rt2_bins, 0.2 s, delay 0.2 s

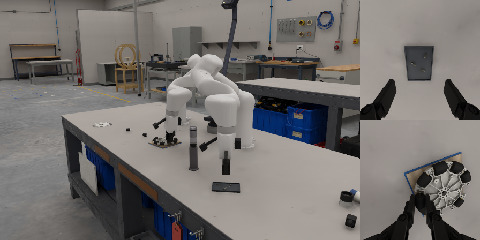R 400 77 817, 0 -24 -97, -15 -96 24, 20. L 494 676 852, -1 -1 -100, -68 -74 1, 88. Camera 1299 1582 1344, -53 -82 -24, -84 55 -2

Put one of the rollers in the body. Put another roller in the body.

0 128 129 125 128 127 128 255 128 128 128 128 128 128 2
